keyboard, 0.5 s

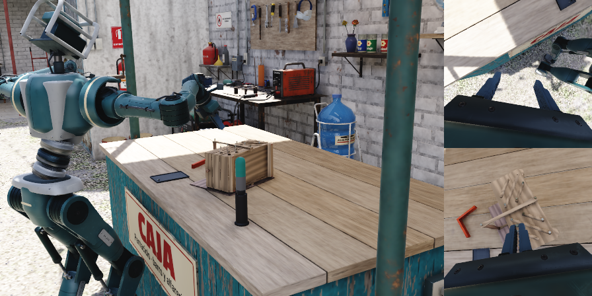R -18 347 1766, 47 83 30, 54 0 -84, 6. L -658 326 2193, 33 94 -9, -26 0 -96, 69. Base. Camera 599, -1 24 97, 100 3 0

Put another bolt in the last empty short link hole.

R> a16 f24 s28 i1 e20 l3 x6
